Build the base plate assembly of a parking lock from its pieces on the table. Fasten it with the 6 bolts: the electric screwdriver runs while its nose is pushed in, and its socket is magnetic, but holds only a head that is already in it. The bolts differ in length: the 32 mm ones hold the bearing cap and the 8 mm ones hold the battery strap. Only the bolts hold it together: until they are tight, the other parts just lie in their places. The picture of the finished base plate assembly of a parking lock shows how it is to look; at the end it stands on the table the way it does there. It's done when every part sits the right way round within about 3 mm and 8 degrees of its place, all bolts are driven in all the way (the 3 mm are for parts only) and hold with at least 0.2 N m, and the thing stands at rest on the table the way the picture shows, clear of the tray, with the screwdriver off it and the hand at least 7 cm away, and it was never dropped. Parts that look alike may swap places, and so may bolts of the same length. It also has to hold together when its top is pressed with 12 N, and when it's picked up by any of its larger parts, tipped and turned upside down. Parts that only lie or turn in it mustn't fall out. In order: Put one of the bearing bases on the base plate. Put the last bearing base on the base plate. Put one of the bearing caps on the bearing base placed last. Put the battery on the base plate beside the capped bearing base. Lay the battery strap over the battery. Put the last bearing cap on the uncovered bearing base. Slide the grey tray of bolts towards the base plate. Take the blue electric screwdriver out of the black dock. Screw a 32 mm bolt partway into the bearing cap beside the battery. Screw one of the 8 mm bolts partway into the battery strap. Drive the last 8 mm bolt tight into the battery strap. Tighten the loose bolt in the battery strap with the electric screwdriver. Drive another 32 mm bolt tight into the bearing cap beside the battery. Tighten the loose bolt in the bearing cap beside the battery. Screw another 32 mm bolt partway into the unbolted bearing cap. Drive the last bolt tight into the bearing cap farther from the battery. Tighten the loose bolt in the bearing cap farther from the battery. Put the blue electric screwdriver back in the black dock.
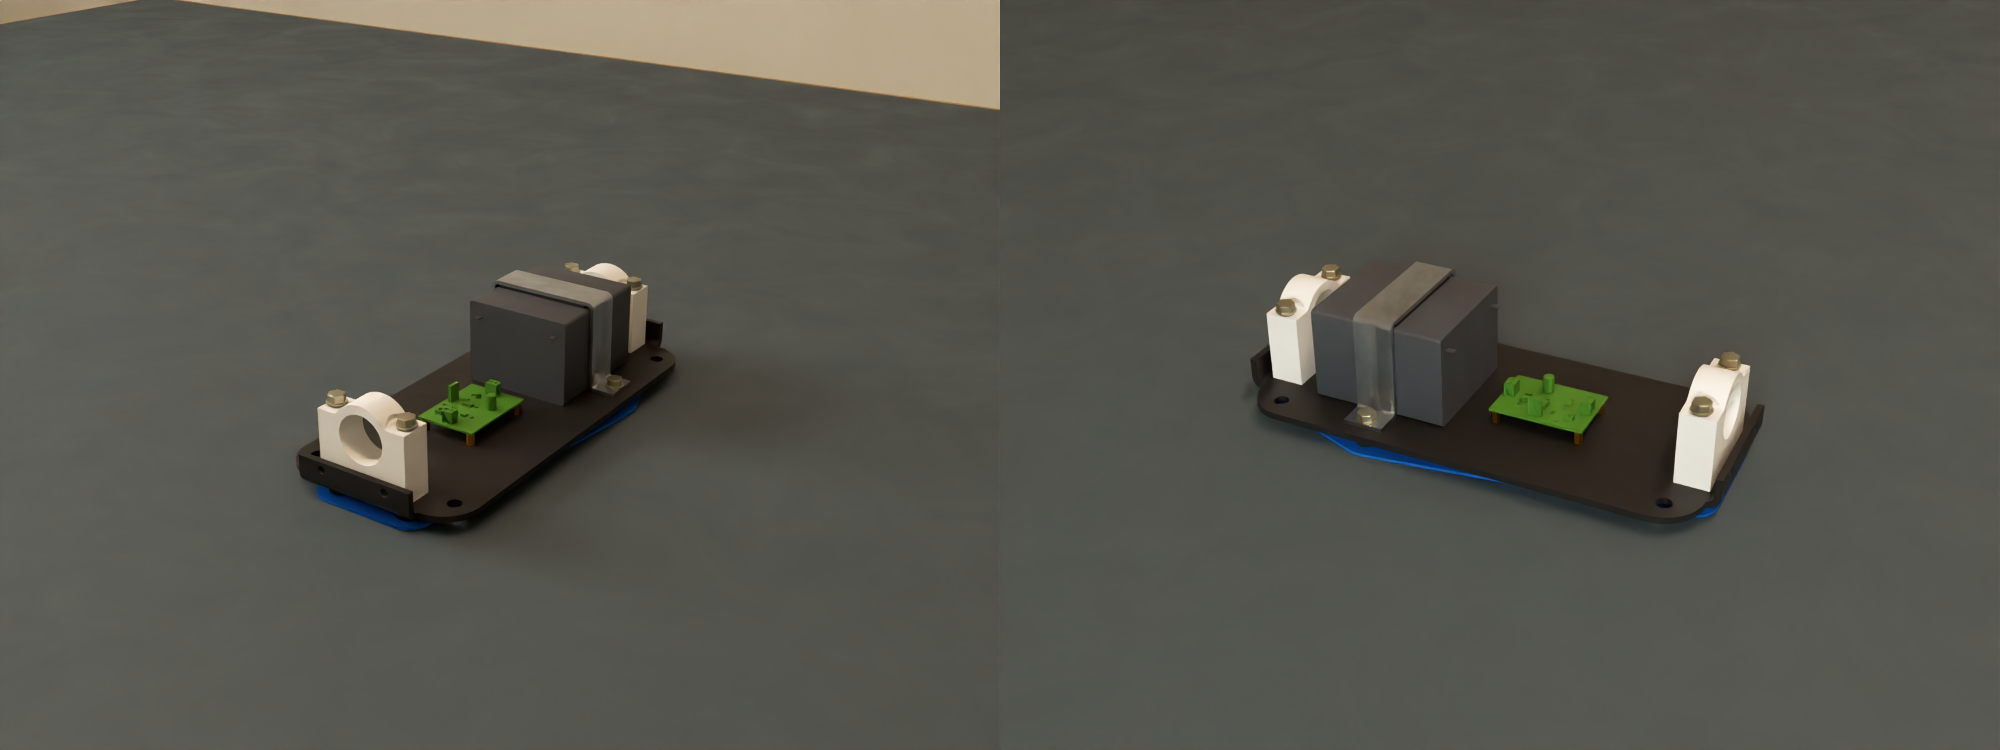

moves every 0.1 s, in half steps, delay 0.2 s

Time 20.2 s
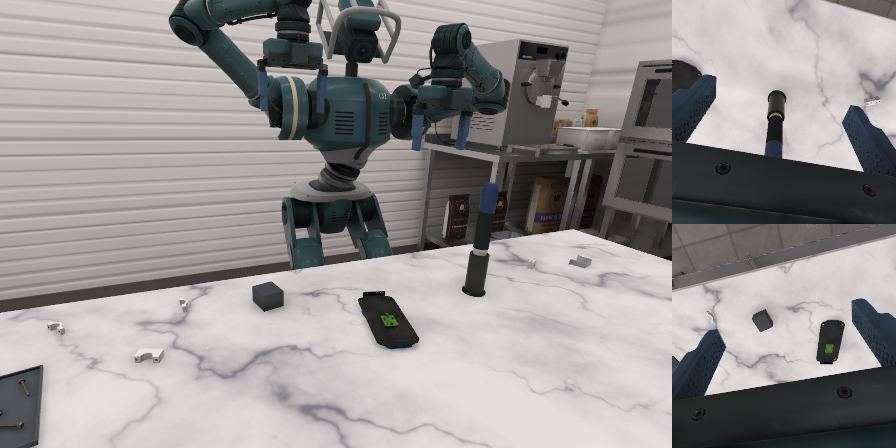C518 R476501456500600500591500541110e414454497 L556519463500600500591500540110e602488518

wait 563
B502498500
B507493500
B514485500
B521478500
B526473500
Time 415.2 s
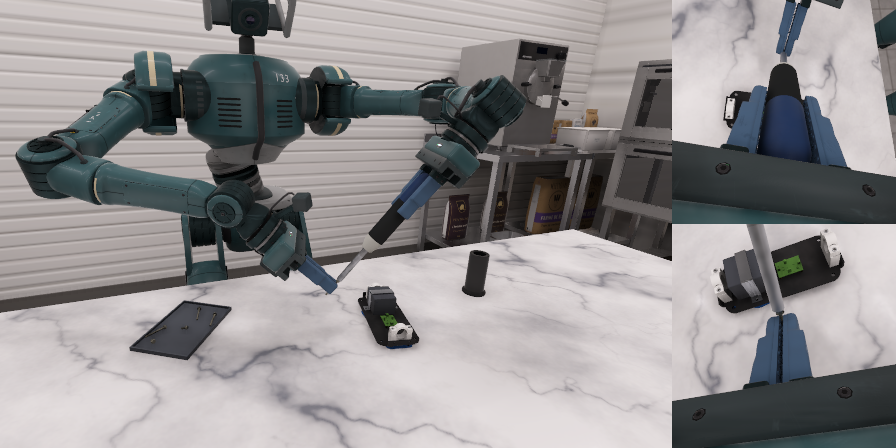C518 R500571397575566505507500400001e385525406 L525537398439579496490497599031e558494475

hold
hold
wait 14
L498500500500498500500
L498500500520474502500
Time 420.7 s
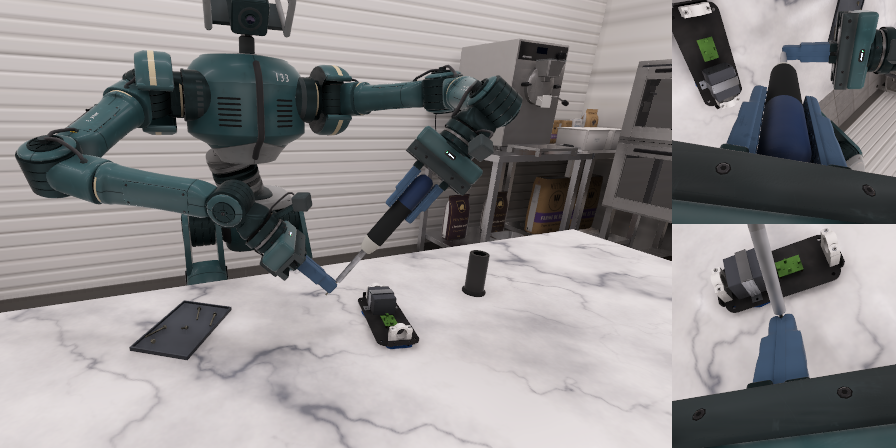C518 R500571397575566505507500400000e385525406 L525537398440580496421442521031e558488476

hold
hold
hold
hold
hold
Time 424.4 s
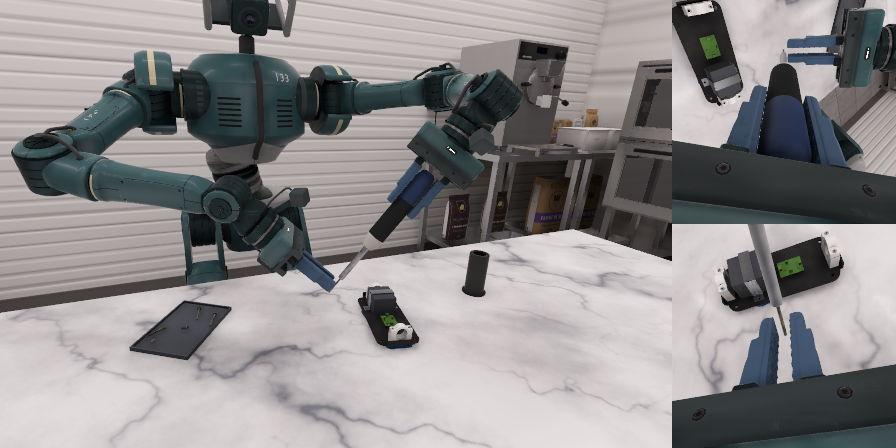C518 R499568397575566507510500401012e385523405 L526534400444583496418446520031e559485477

R579496518500470498500 L494472560504500444500
R585508519500468498488 L492480563506500442500
R575520518500472496500 L495494554505500452500
R555530516500480496500 L496506540503500466500
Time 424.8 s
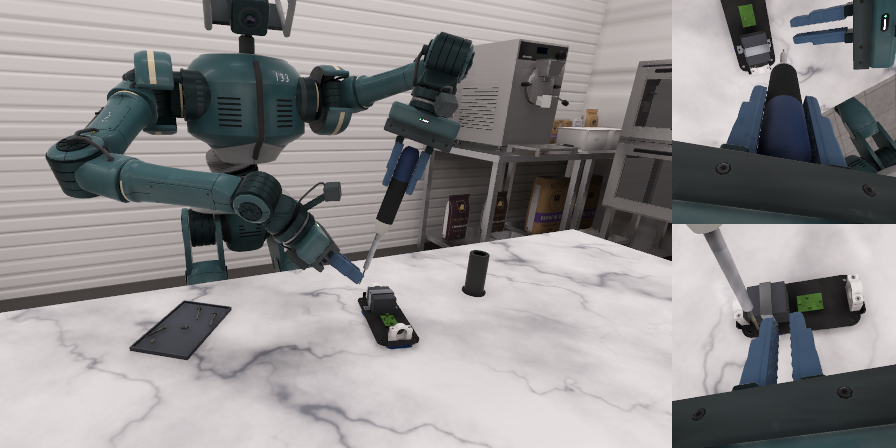C518 R515567400572565524532500405007e403525406 L525529412482598497403483520031e560470485

R535534512 L496512522502500480500
R519532506500498500500 L497512508
R508524503 L500506502502500498500
R504516502 L500502502
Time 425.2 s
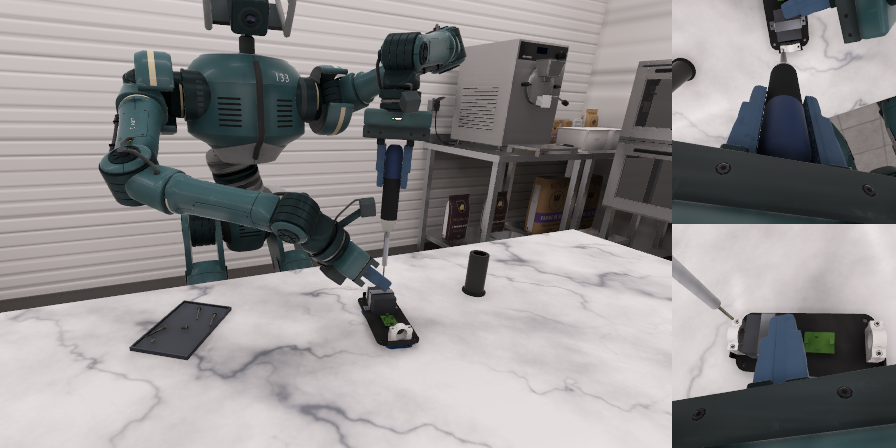C518 R524574403570564531541500409000e415529411 L524531418500600498402500519031e558466485

R502510500
hold
hold
R500498500
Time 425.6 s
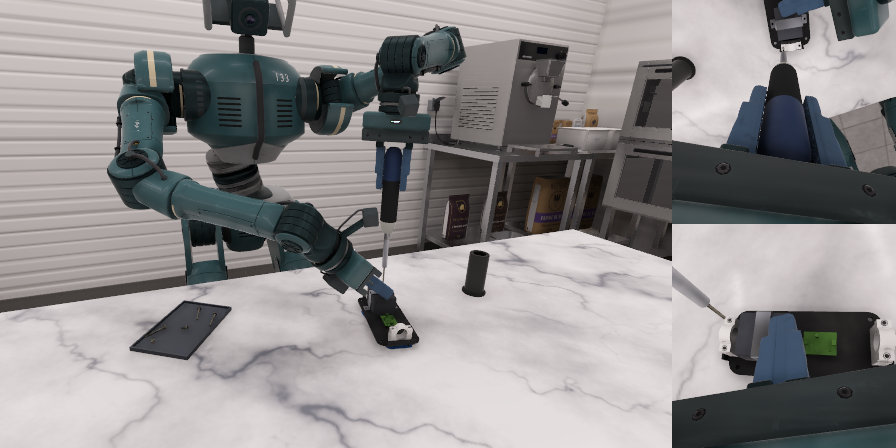C518 R525576403570564531541500409000e416530412 L524532418500600499402500519031e558466485

hold
hold
hold
hold
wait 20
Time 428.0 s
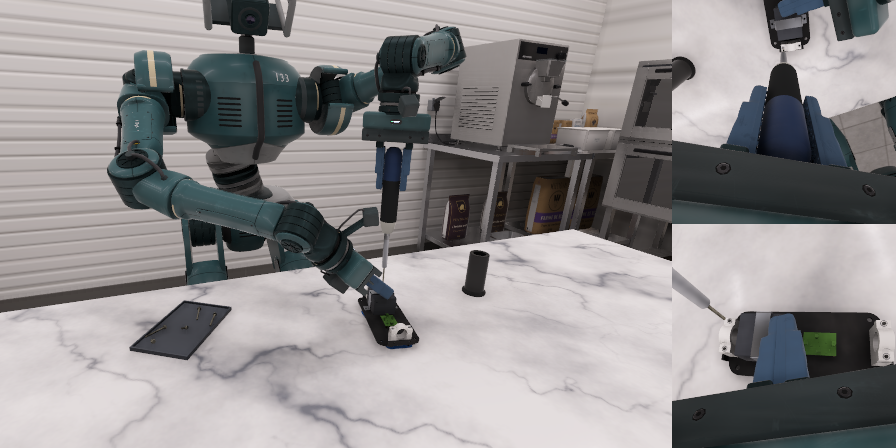C518 R525576403570564531541500409000e416530412 L524532418500600499402500519031e558466485

hold
hold
hold
hold
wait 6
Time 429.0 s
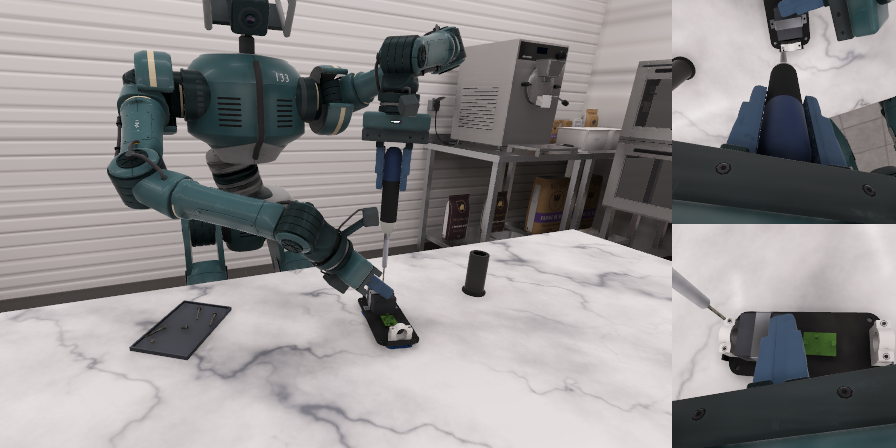C518 R525576403570564531541500409000e416530412 L524532418500600499402500519031e558466485

hold
hold
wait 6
L500498500
L500502498
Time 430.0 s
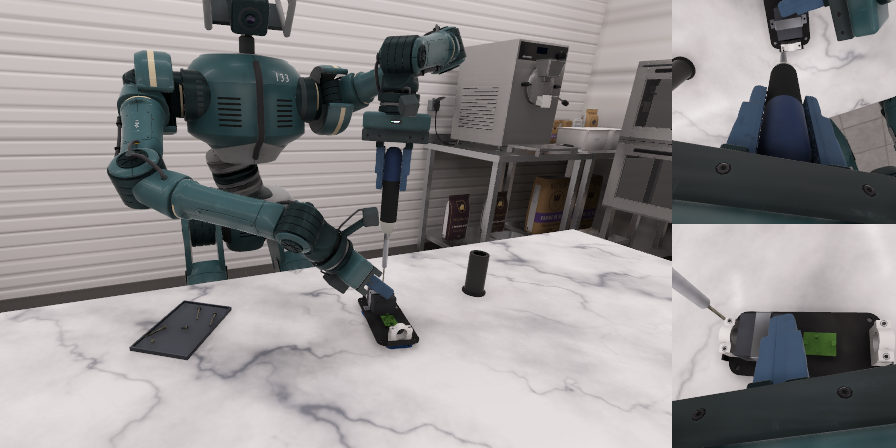C518 R525576403570564531541500409000e416530412 L524532418500600499402500519031e558466485

L500504496
L502504498
L502504500
L500504500
L500504500
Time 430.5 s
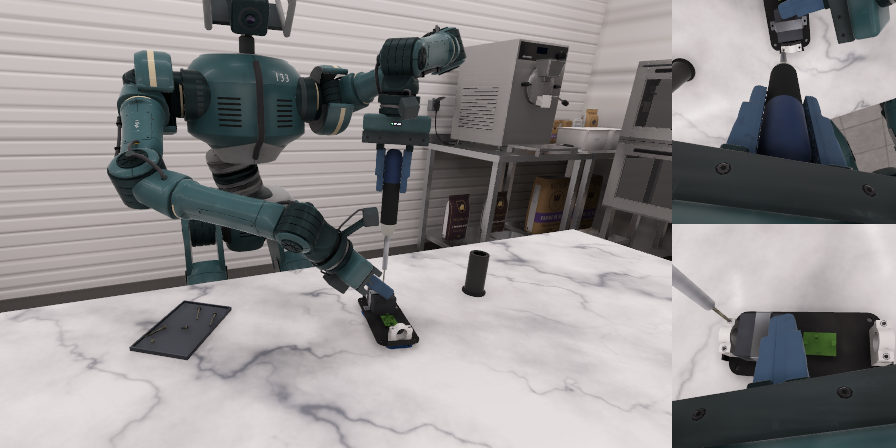C518 R525576403570564531541500409000e416530412 L525533417500600499402500519031e558466484

L500502500
L500504502
L500504500
L500504500
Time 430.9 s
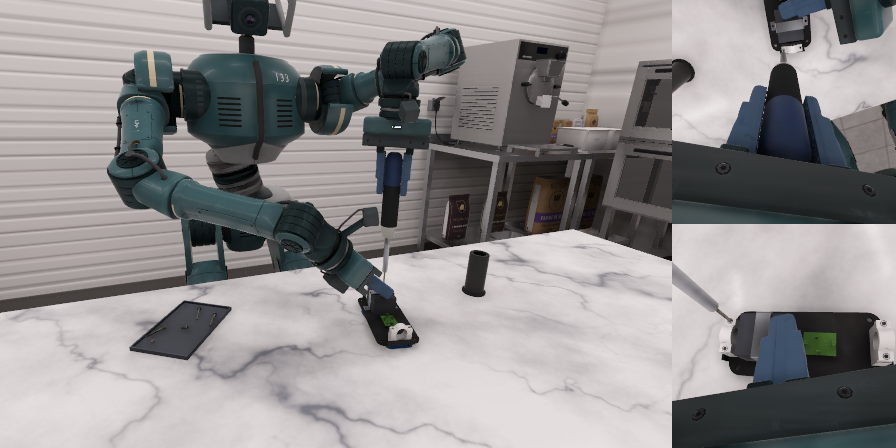C518 R525576403570564531541500409000e416530412 L525534417500600499402500519031e558467484

L500504500
L500504500
L500506500
L500506500
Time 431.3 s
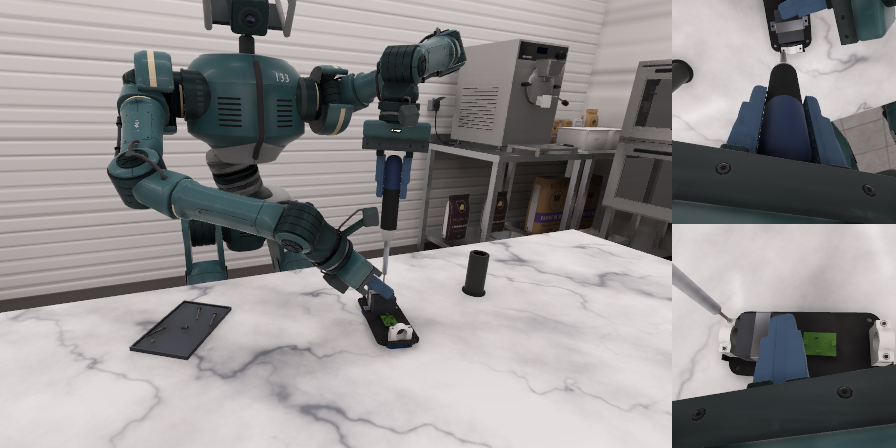C518 R525576403570564531541500409000e416530412 L525536417500600499402500519031e558468484

L500508500
L500508500
L498508502
L498506502
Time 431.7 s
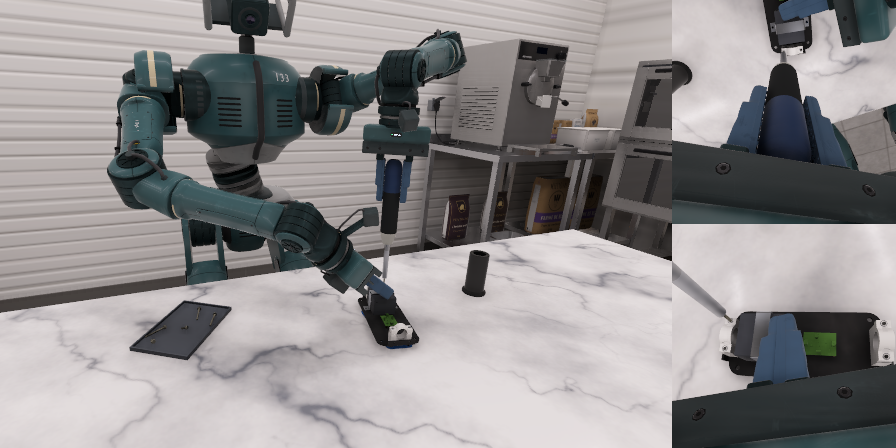C518 R525576403570564531541500409000e416530412 L525538417500600499402500519031e558469484

L500504500
L500504500
L500504500
L500502500
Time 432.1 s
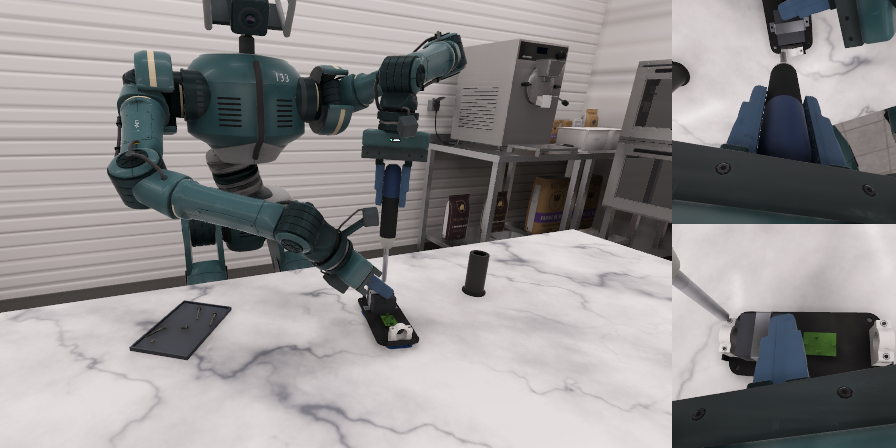C518 R525576403570564531541500409000e416530412 L525540417500600499402500519031e559469483

L500498500
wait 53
L500496498
hold
L498498500
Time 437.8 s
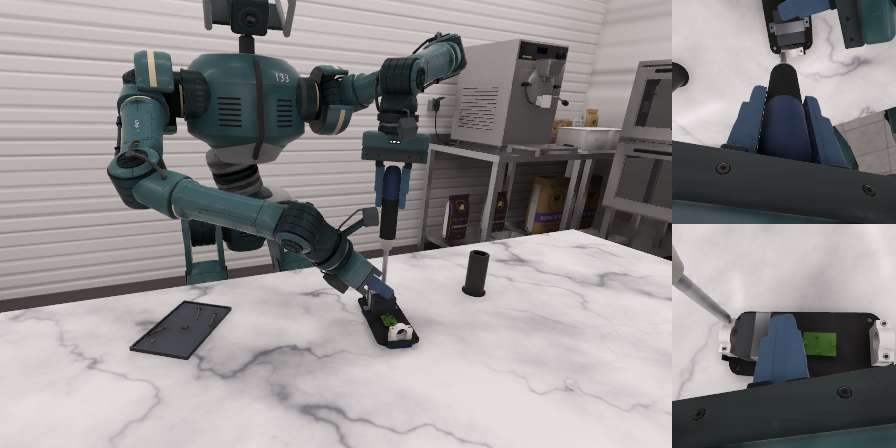C518 R525576403570564531541500409000e416530412 L525540418500600499402500519031e559470483

hold
L500498502
hold
L502500500
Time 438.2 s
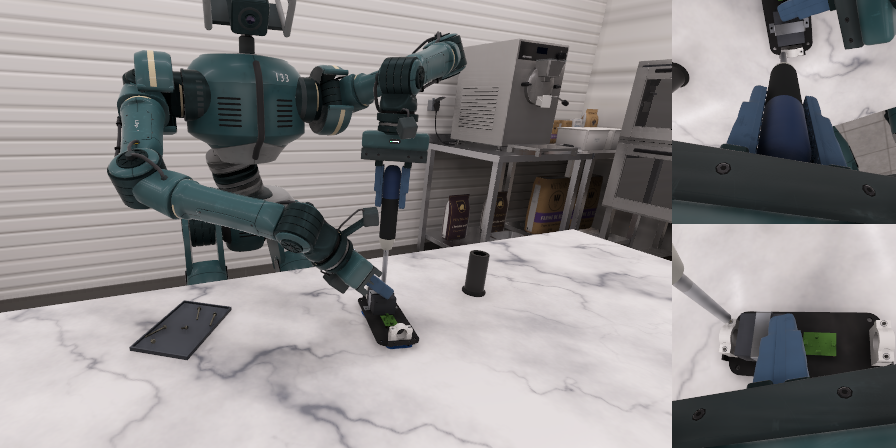C518 R525576403570564531541500409000e416530412 L524540417500600499402500519031e558469483

hold
L500500500
hold
hold
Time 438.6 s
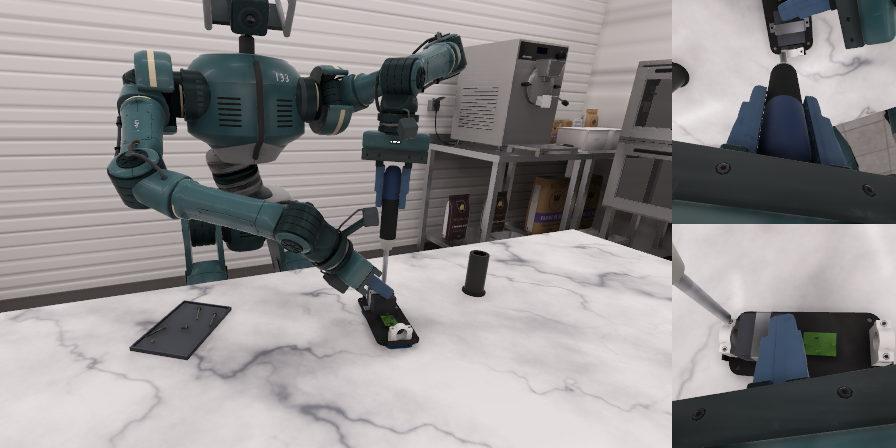C518 R525576403570564531541500409000e416530412 L525540417500600499402500519031e559470483

hold
hold
hold
hold
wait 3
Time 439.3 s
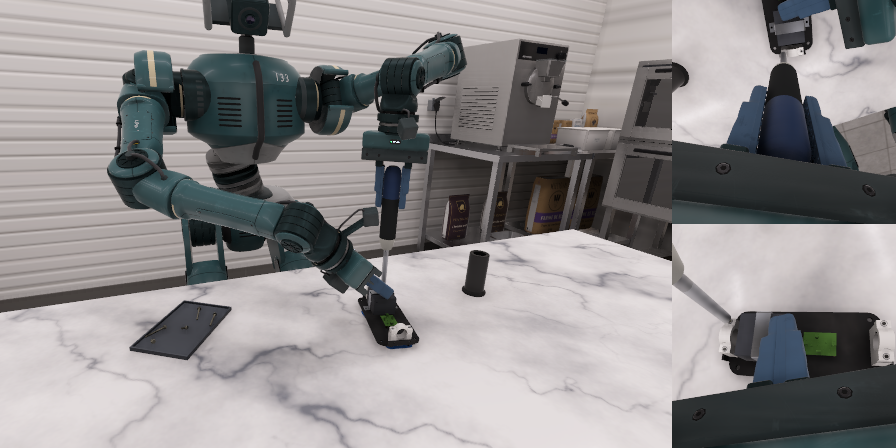C518 R525576403570564531541500409000e416530412 L525540418500600499402500519031e559470483

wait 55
L500502500
L500504500
L500506500
L500510500
L500514500
hold
hold
hold
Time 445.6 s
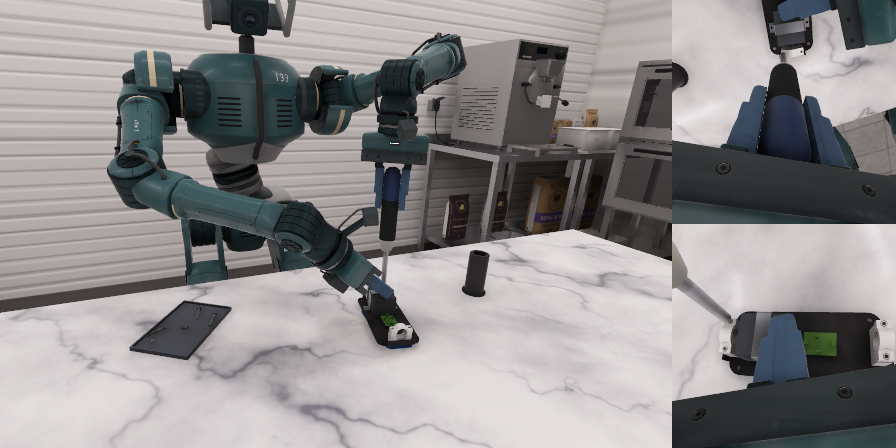C518 R525576403570564531541500409000e416530412 L524541418500600499402500519031e559470483

hold
L502510500
hold
hold
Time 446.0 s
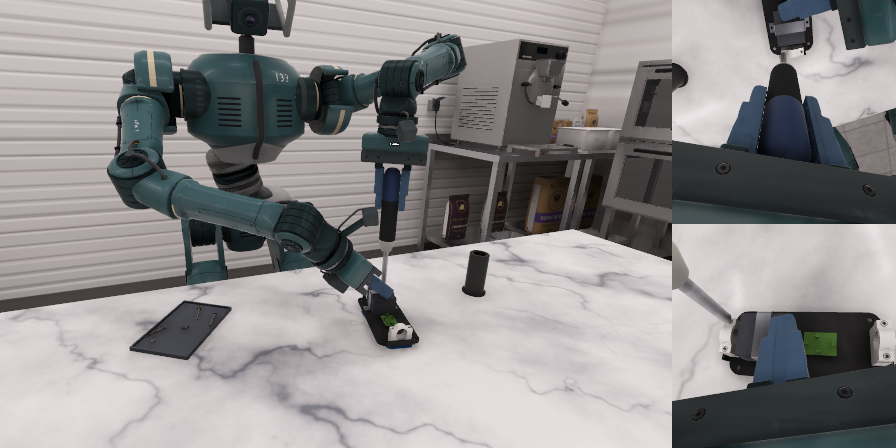C518 R525576403570564531541500409000e416530412 L524541418500600500402500519031e559470483

hold
L500510500
hold
hold
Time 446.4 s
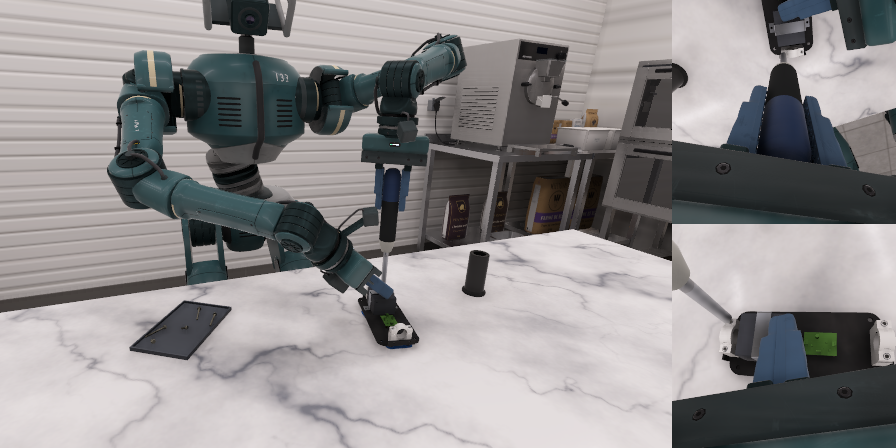C518 R525576403570564531541500409000e416530412 L525541418500600500402500519031e559470483

hold
hold
hold
L500510500
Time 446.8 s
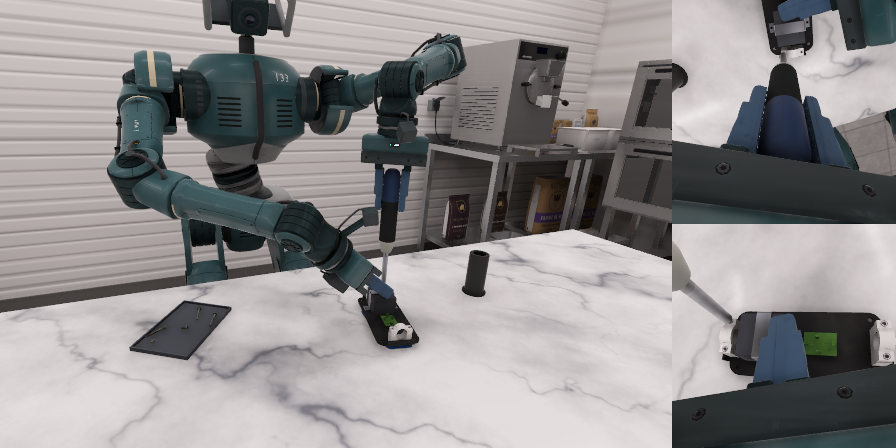C518 R525576403570564531541500409000e416530412 L524541417500600500402500519031e559470483

hold
hold
hold
hold
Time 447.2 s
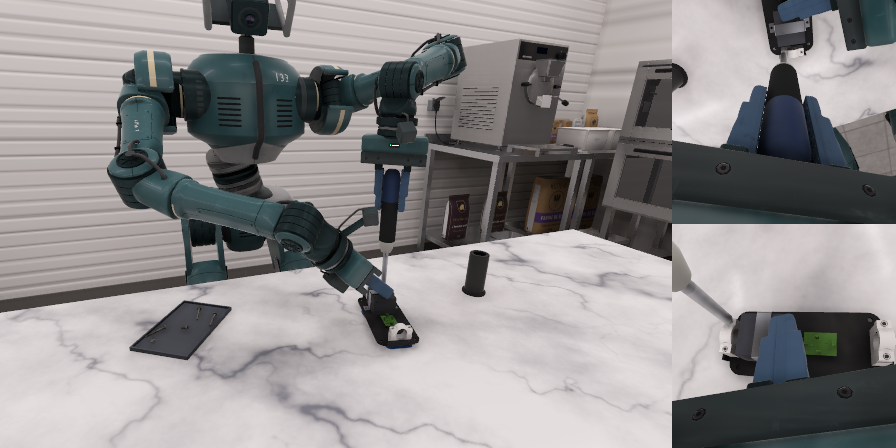C518 R525576403570564531541500409000e416530412 L524542417500600500402500519031e558470483

L502510500
hold
L502508500
L500500500
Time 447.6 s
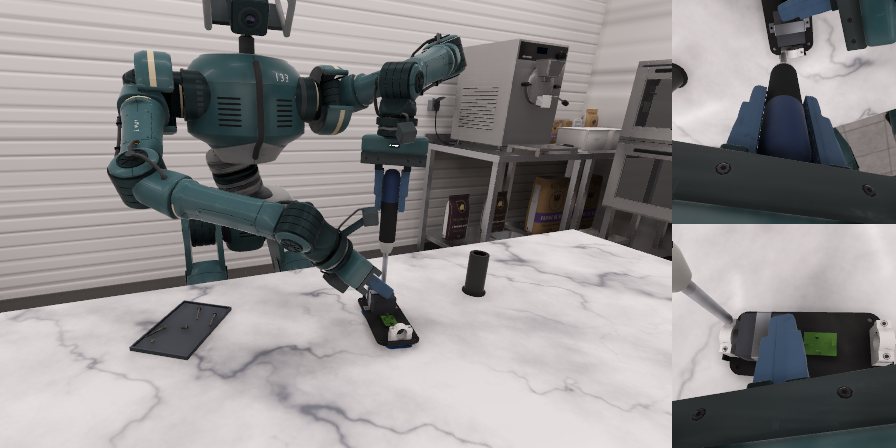C518 R525576403570564531541500409000e416530412 L524542417500600500402500519031e559470483

L500494500
L500496500
hold
hold
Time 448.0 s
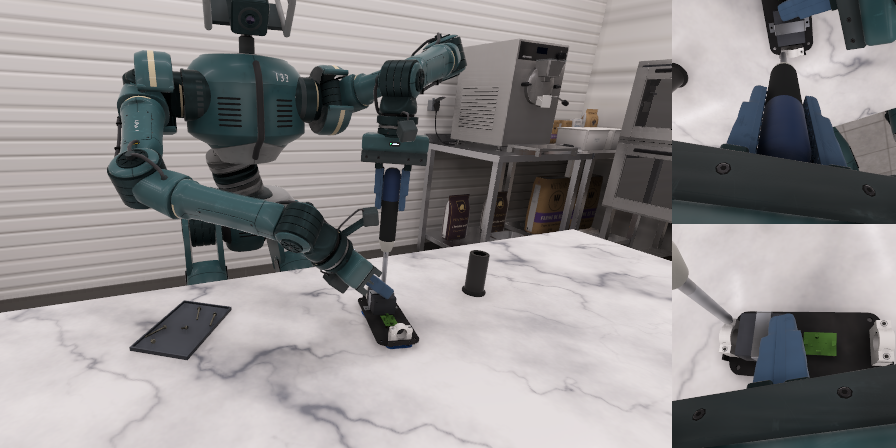C518 R525576403570564531541500409000e416530412 L524541417500600500402500519031e559470483

hold
hold
hold
hold
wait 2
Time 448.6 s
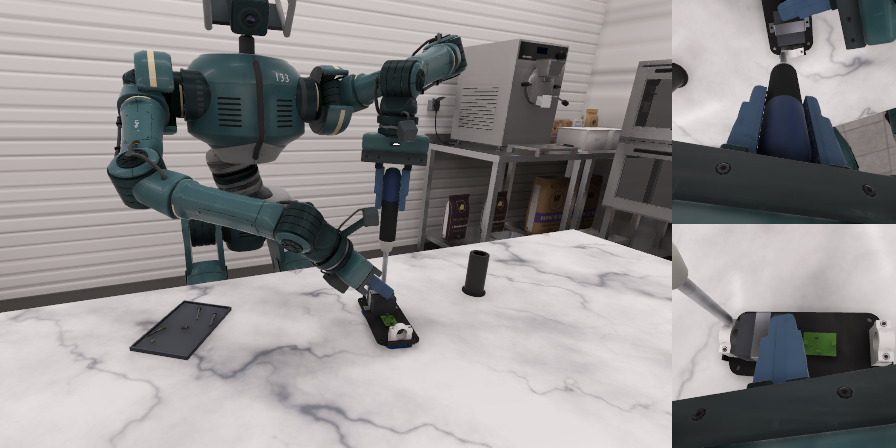C518 R525576403570564531541500409000e416530412 L525541418500600500402500519031e559470483

hold
hold
hold
hold
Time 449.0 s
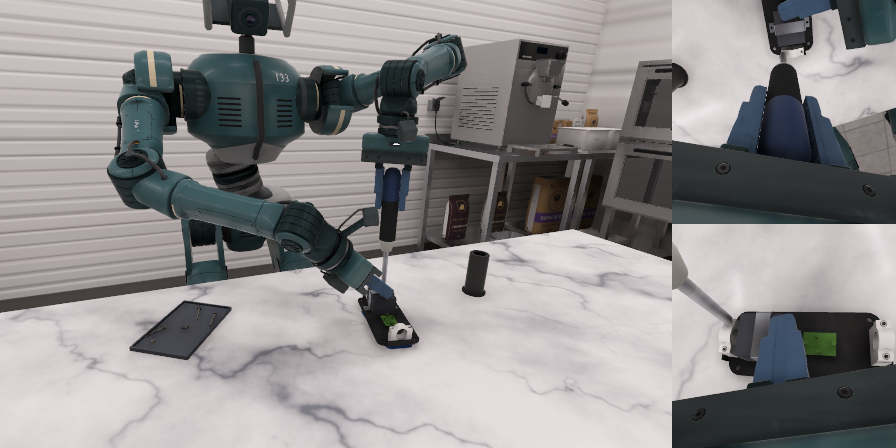C518 R525576403570564531541500409000e416530412 L525541417500600500402500519031e559470483

hold
hold
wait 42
R500502500 L500496500
R500504500
